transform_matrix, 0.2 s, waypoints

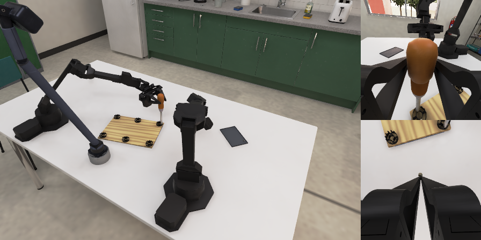R 297 -295 873, -3 43 -90, 100 8 0, 2. L 363 -131 935, -22 -96 -16, -98 22 1, 37. Camera -491 -757 1633, 68 40 -62, 52 -86 0
right matrix: -0.076 0.997 -0.033 0.297 0.901 0.083 0.426 -0.295 0.428 0.002 -0.904 0.873; gripper: 0.002
left matrix: -0.022 -0.976 -0.216 0.363 -0.162 0.217 -0.963 -0.131 0.987 0.014 -0.162 0.935; gripper: 0.037

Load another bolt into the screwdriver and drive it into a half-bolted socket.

right matrix: -0.080 0.996 -0.038 0.297 0.901 0.089 0.425 -0.294 0.426 0.000 -0.905 0.873; gripper: 0.000
left matrix: -0.017 -0.976 -0.217 0.363 -0.155 0.217 -0.964 -0.132 0.988 0.017 -0.155 0.936; gripper: 0.032
